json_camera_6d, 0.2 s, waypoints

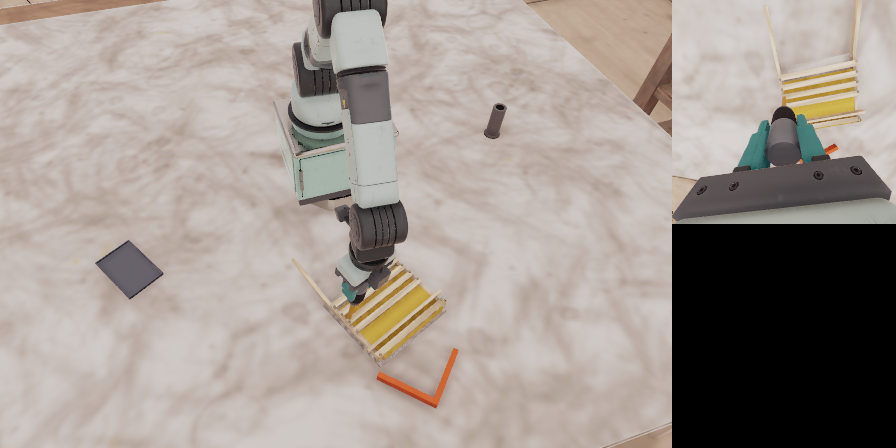R 42 117 932, -9 53 84, 77 -50 40, 36. Camera 1010, 0 -62 -78
{"arm": {"position": [0.042, 0.117, 0.932], "rotation": [-0.634, -0.686, 0.357, 0.768, -0.502, 0.399], "gripper": 0.036}}

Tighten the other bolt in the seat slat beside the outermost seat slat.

{"arm": {"position": [0.036, 0.108, 0.933], "rotation": [-0.641, -0.616, 0.459, 0.768, -0.501, 0.400], "gripper": 0.000}}
